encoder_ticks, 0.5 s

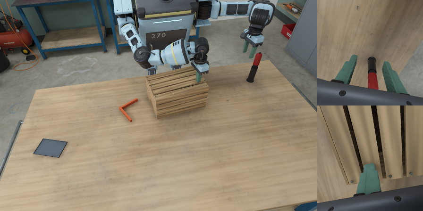R joints 96 -10 -68 75 62 -107 156, 463 120 175, 3 1 -100, -98 -20 -3, 0. L joints 111 80 -71 117 96 -104 -44, 397 418 266, 0 0 -100, -99 -16 0, 52. Torso joints 420. Base. Camera 1331 -203 931, -68 7 -73, 14 99 -4
3141,1930,1272,2903,2756,832,3822,0,3316,2961,1237,3374,3145,868,1547,52,420,0,0,2048

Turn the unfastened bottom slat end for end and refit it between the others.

3020,1885,1405,2887,2578,738,3751,0,3316,2958,1238,3370,3144,867,1546,52,420,0,0,2049
